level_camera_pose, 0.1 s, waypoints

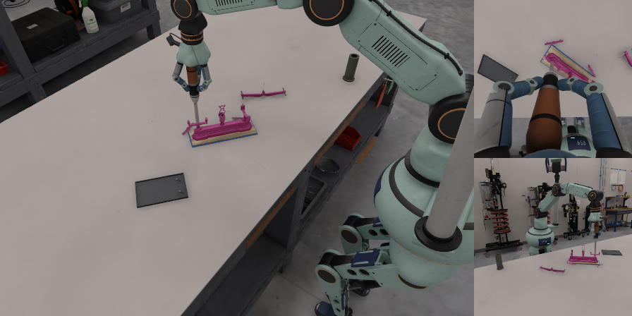R -127 624 889, -3 100 1, 93 3 36, 22, tips 0 -25 144, 14 7 142, -14 7 142. Base. Camera 836, 0 73 69, 100 1 0
R468656472497600501593503536022t500500500i500500500m500500500 B500500500

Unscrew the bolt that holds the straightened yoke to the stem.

R468656473497600500573502568007t500529484i480483483m519483484
